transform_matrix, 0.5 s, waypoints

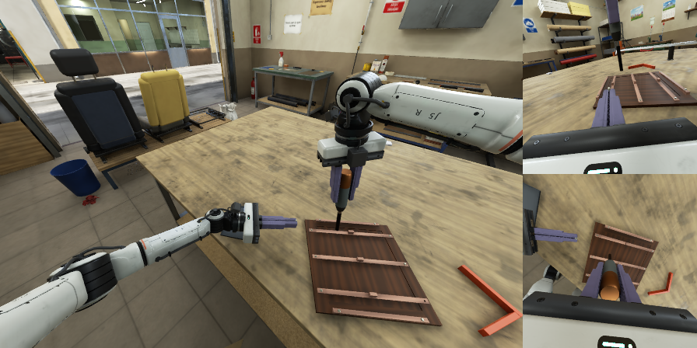R 522 -132 1000, -2 -16 -99, 25 -96 15, 30. L 528 -18 839, 25 -96 -12, -97 -25 0, 2. Base. Camera 155 17 1339, 77 15 -62, 20 -98 0
right matrix: 0.969 0.245 -0.022 0.522 0.239 -0.958 -0.159 -0.132 -0.060 0.149 -0.987 1.000; gripper: 0.030
left matrix: 0.033 -0.968 0.248 0.528 -0.113 -0.250 -0.962 -0.018 0.993 0.004 -0.118 0.839; gripper: 0.002
base: 0.000 0.000 0.000

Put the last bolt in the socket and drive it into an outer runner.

right matrix: 0.968 0.251 0.000 0.532 0.251 -0.968 -0.004 -0.042 -0.002 0.004 -1.000 1.025; gripper: 0.000
left matrix: 0.029 -0.969 0.245 0.529 -0.116 -0.247 -0.962 -0.030 0.993 0.000 -0.119 0.843; gripper: 0.000
